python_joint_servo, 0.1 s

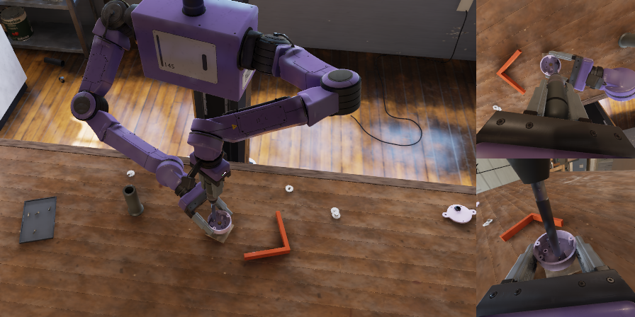R joints 53 9 91 85 -156 -17 -139, 464 234 804, 34 88 -34, 93 -36 0, 68. L joints 119 56 67 112 -42 -103 -116, 462 220 969, -1 0 -100, -36 -93 0, 31. Torso joints 702. Base. Camera 1048 521 1923, -58 -22 -79, -36 93 0
right.servo_j([0.920, 0.163, 1.582, 1.480, -2.730, -0.294, -2.426])
right.gripper.move(0.068)
left.servo_j([2.073, 0.970, 1.172, 1.962, -0.741, -1.802, -2.017])
left.gripper.move(0.031)
torso.move(0.702)
base.move(0.000, 0.000, 0.000)

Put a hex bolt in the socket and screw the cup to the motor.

right.gripper.move(0.061)
left.servo_j([2.067, 0.971, 1.170, 1.964, -0.751, -1.794, -2.019])
left.gripper.move(0.001)
base.move(0.000, 0.000, 0.001)
